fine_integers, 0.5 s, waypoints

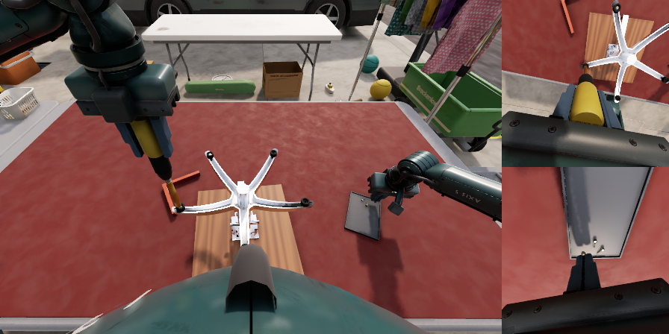R 509 -396 34, 27 -4 -96, 17 99 0, 2. L 364 154 374, -1 0 -100, -1 -100 0, 34. Base. Head 0 47. Camera 109 0 603, 68 0 -73, 0 -100 0
50857,-39596,3369,2483,28595,-307,179,36356,15424,37372,-31388,144,196,3439,0,0,0,9,8217

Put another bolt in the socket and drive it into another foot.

50519,-35873,9515,7621,28967,4207,24,37234,12765,40686,-31388,139,175,0,1,7,0,18,8205
